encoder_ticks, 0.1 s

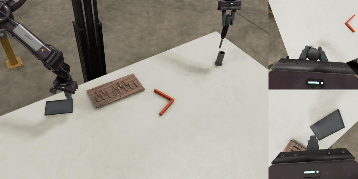R joints 47 61 -84 92 -57 -20 -17, 390 -324 91, -1 1 -100, -76 -65 0, 0. L joints 63 79 -68 61 -65 15 48, 511 597 307, 39 -17 -90, -43 -91 -1, 34. Torso joints 890. Base. Camera 1350 -489 1148, -59 34 -74, 50 86 0
2587,2742,1091,3091,1396,1825,1853,0,2763,2947,1274,2743,1313,2217,2592,34,890,0,0,2048

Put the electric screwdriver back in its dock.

2587,2743,1091,3090,1397,1825,1852,0,2747,2941,1282,2712,1343,2222,2634,0,890,0,0,2048
